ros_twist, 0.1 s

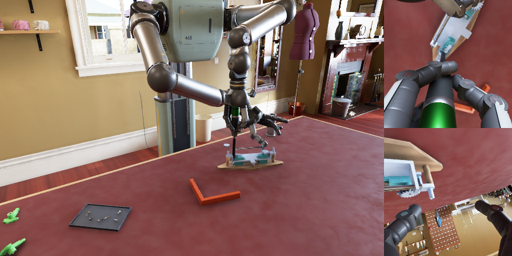R 508 94 863, 75 25 -61, -12 96 24, 74, tips 0 -46 145, 23 100 132, 0 45 147, -23 102 129. L 476 -66 932, 2 -1 -100, 100 1 2, 22, tips 0 12 144, 23 3 140, 0 -28 148, -23 3 140. Base. Camera 1121 -671 1256, -79 50 -35, 54 84 -2

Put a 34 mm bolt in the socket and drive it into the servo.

right_twist: {linear: {x: 0.000, y: 0.000, z: 0.000}, angular: {x: 0.00, y: 0.00, z: 0.00}}
right_gripper: {position: 0.074}
right_thumb: {thumb_x: 0.000, thumb_y: 0.000, thumb_z: 0.000}
right_index: {index_x: 0.000, index_y: 0.000, index_z: 0.000}
right_middle: {middle_x: 0.000, middle_y: 0.000, middle_z: 0.000}
right_ring: {ring_x: 0.000, ring_y: 0.000, ring_z: 0.000}
left_twist: {linear: {x: 0.000, y: 0.000, z: 0.000}, angular: {x: 0.00, y: 0.00, z: 0.00}}
left_gripper: {position: 0.008}
left_thumb: {thumb_x: 0.000, thumb_y: 0.000, thumb_z: 0.000}
left_index: {index_x: 0.000, index_y: 0.000, index_z: 0.000}
left_middle: {middle_x: 0.000, middle_y: 0.000, middle_z: 0.000}
left_ring: {ring_x: 0.000, ring_y: 0.000, ring_z: 0.000}
cmd_vel: {linear: {x: 0.000, y: 0.000}, angular: {z: 0.00}}
